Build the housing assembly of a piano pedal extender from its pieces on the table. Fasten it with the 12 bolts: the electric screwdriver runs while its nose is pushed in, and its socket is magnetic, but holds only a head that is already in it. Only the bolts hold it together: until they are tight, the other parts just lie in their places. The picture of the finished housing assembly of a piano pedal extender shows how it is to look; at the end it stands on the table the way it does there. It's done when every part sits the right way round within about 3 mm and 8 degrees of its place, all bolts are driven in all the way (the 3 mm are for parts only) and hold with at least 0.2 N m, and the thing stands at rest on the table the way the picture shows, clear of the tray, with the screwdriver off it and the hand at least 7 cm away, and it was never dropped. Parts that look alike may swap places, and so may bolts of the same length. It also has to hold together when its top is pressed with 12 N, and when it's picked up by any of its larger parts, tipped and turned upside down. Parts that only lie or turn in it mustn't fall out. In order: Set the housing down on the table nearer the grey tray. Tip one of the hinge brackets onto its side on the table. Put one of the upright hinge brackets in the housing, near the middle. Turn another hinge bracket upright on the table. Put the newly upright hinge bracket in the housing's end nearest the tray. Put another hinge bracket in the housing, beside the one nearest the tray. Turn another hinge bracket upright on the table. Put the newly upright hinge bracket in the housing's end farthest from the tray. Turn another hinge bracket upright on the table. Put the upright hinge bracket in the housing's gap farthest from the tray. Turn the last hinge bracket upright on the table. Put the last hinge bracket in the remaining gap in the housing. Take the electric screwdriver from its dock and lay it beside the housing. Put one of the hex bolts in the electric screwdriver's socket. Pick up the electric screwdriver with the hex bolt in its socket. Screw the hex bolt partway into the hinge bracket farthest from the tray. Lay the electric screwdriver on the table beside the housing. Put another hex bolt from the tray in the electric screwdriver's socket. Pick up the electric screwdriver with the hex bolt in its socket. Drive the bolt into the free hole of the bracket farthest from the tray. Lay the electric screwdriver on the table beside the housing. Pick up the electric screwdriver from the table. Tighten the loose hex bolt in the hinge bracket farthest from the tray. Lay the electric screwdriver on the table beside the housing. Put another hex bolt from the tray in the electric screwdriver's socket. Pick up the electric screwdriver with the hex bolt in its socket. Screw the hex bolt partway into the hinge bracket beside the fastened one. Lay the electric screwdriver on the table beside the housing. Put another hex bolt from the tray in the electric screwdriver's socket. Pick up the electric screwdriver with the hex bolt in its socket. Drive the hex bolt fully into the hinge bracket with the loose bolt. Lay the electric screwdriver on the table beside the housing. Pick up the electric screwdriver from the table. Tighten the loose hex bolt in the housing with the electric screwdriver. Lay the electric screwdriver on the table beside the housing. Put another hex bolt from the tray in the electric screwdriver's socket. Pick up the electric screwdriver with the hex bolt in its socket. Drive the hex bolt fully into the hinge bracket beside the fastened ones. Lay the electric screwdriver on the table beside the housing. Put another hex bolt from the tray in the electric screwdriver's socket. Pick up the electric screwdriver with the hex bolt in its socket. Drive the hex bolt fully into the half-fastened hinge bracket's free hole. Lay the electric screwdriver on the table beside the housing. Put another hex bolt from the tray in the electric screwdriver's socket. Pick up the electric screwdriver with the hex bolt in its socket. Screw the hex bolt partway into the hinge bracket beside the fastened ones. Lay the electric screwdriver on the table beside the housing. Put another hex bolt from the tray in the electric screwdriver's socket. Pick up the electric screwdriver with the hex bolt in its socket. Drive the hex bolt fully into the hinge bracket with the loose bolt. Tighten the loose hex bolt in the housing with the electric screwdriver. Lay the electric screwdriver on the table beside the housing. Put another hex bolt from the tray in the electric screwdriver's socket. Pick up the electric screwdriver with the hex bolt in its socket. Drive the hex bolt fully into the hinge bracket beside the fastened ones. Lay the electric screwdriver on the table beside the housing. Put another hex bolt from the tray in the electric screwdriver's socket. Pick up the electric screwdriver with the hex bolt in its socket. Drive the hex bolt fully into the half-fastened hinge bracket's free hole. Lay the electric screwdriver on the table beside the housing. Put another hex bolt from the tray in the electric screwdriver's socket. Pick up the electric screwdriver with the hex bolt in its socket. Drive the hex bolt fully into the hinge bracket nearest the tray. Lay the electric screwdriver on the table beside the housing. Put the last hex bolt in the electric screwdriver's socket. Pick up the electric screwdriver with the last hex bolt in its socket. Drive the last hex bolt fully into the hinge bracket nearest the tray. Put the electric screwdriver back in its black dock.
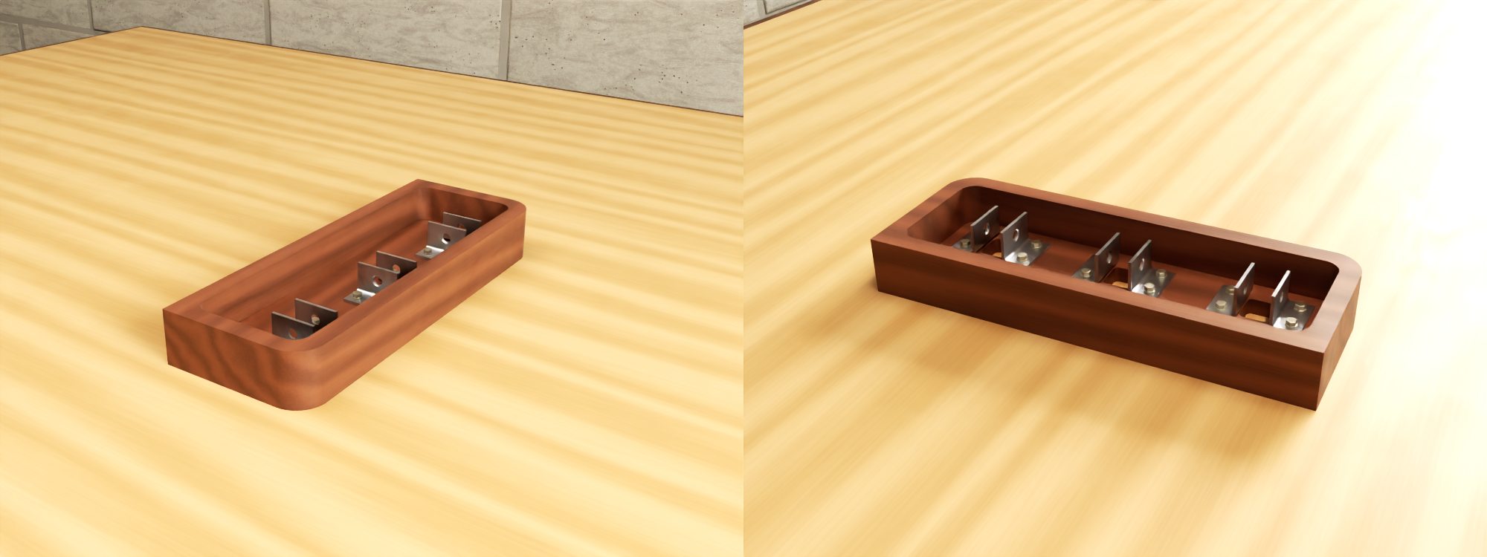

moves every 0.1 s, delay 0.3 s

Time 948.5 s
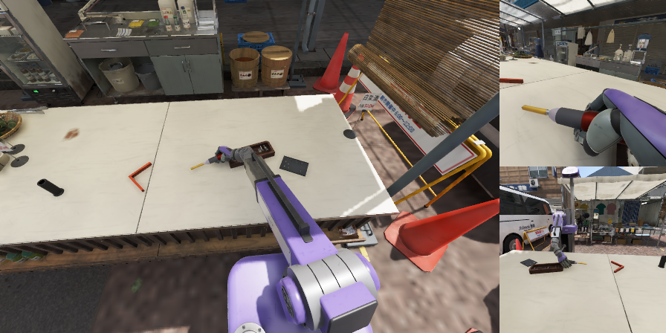C554 R452715416441580490457480588001t516539619i521556621m504555621r488555619l473557607e502673376 E495554

R501505499i500494498r500497500
R501504500t501504499i500497499m500499500r500499500
Rt500500501i500501500m500501500r500501500l498500500
Rt499503499i500502501m500502500r500502500
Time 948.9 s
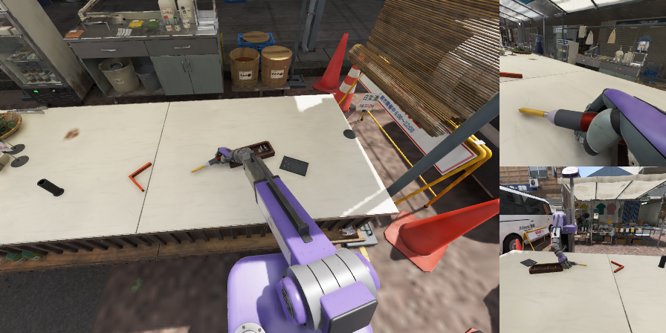C554 R452718417444583492457479588000t516540619i521555621m504555621r488555619l474557607e501674376 E495554

Rt500500499m500503500r500503500l499501500
Rt500500499i500501501l499502500
Rt500500499i500501500m500503500r499504501l499504500
Rt500500499i500501500r499505501l498504500
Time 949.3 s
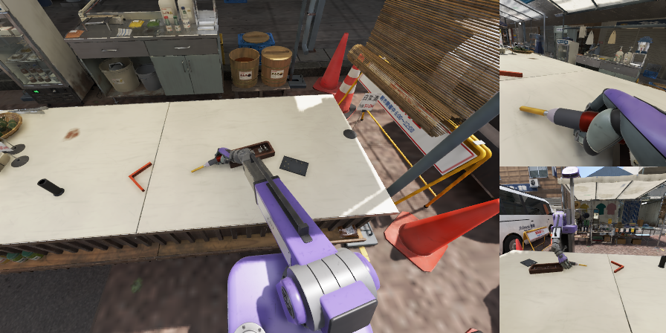C554 R451719417444583493456478587002t516538620i521556621m504555621r489553619l474557607e501675376 E495554

Ri500501500m500502500r499505501l498503500
Rr499505501l499500500
Rr499506502l499500500
Rt501499500i499502500m500503500r499509502l500502500
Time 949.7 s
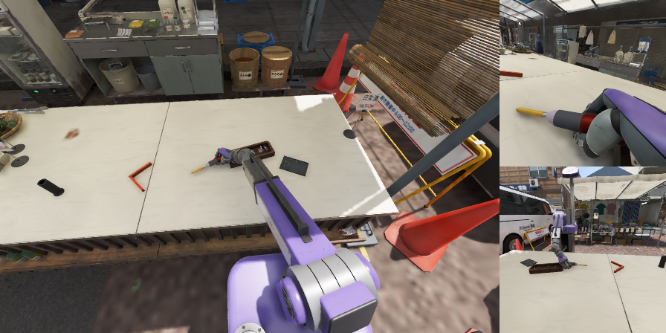C554 R451719417444583493457479587009t515535620i521560622m504558621r489555618l474561607e501675376 E495554

Rt501494501i499509500m500506501r499513502l499507500
Rt501491502m500507501r498514502l499509500
Rt500492502i500505500m500505501r498513501l498509500
Rt499494502i501502500m500505501r500505500
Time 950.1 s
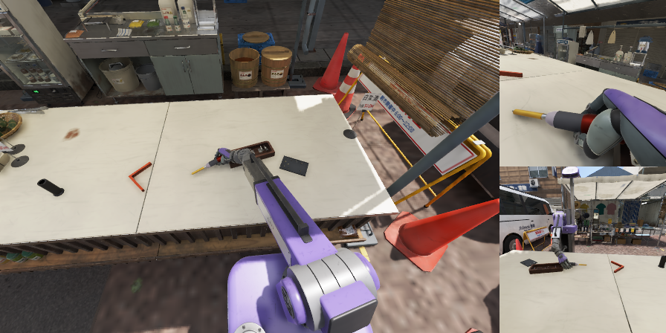C554 R451719417444583492457479587010t515536619i521561622m504559621r488556618l474562607e501675376 E495554

Rt499495501i501503501m500506501r501502499l498506500
Rt499497501l498503500
Ri500502500
Rt500499500i500502500m500502500r500501500l499501500
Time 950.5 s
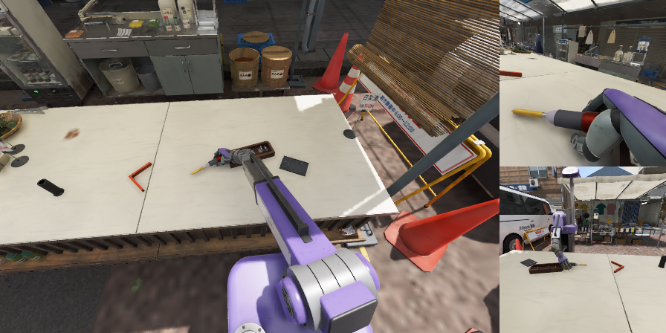C554 R451719417444583493457479588026t516527621i521568622m504566622r487572620l474571607e501675376 E495554

Rt500496500i500504500m500504500r500504500l499502500
hold
Rt500495500l500502500
Rl499502500
